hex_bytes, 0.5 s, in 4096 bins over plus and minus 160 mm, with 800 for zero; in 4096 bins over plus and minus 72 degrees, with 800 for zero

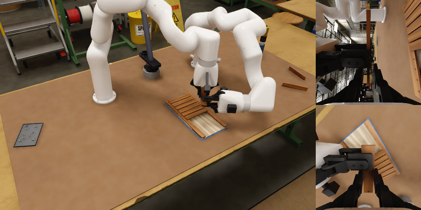R 202 726 975, 0 100 -1, -100 0 7, 24. L 217 749 934, -100 0 7, 0 100 0, 22. Camera 900, 0 64 77, 100 1 0

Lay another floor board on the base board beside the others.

80E7F686D7E77E5880CAE8B981F43E75280080FAF8
